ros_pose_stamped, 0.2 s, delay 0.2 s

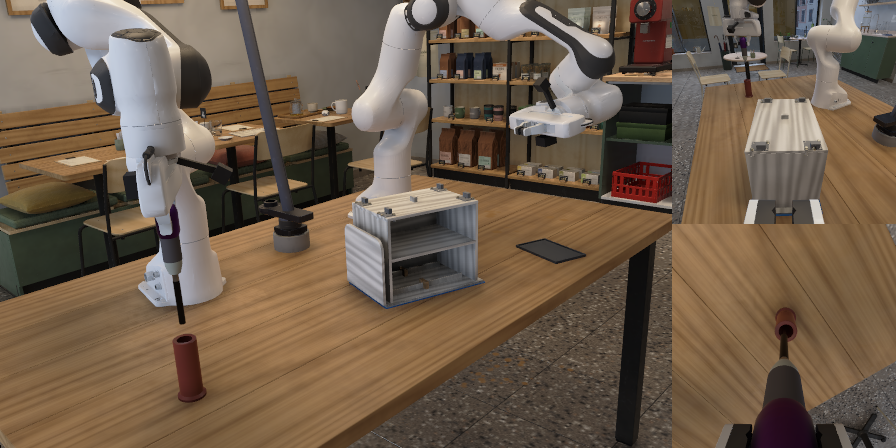R 442 -597 1067, 1 2 -100, 80 -60 0, 36. L 535 292 1079, -34 -93 -16, -94 34 0, 9. Camera 1324 -1063 1343, -70 65 -30, 69 72 -6
right_pose: {position: {x: 0.4424, y: -0.5971, z: 1.0667}, orientation: {x: -0.895, y: -0.446, z: -0.009, w: 0.007}}
right_gripper: {position: 0.0365}
left_pose: {position: {x: 0.5348, y: 0.2923, z: 1.0785}, orientation: {x: 0.437, y: -0.623, z: 0.373, w: 0.530}}
left_gripper: {position: 0.0095}

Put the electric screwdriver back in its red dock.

right_pose: {position: {x: 0.4421, y: -0.5969, z: 1.0343}, orientation: {x: -0.895, y: -0.446, z: -0.008, w: 0.006}}
right_gripper: {position: 0.0267}
left_gripper: {position: 0.0097}
